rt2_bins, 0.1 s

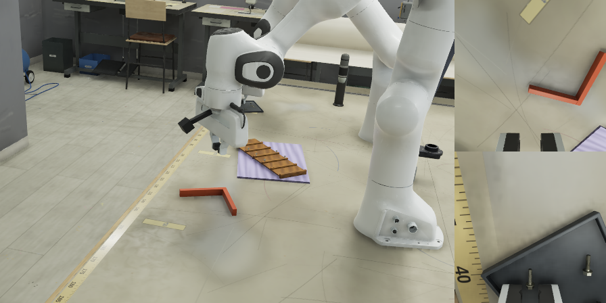R 632 -548 16, -1 -12 -99, -100 7 0, 13. L 481 470 200, 0 0 -100, 68 -74 0, 17. Camera 202 1715 701, 19 -91 -37, -97 -23 7

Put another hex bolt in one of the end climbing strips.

0 128 128 128 128 128 128 255 128 128 128 128 128 128 202
